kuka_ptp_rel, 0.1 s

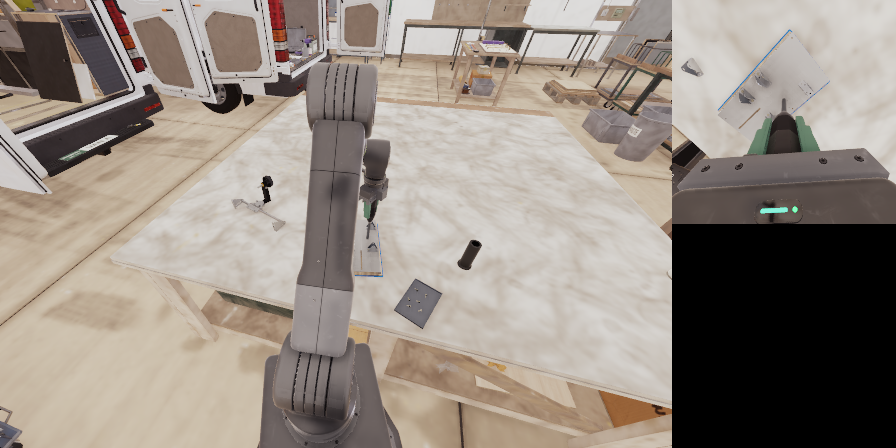R joints 17 45 75 0 60 122, 575 -221 158, 0 0 -100, 66 -75 0, 33. Torso joints 449. Base. Camera -85 -12 736, 72 -10 -68, -13 -99 0

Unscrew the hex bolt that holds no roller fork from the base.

PTP_REL {A1 -0.05, A2 -0.06, A3 0.07, A4 -0.12, A5 0.03, A6 3.15}
GRIP(0.0)
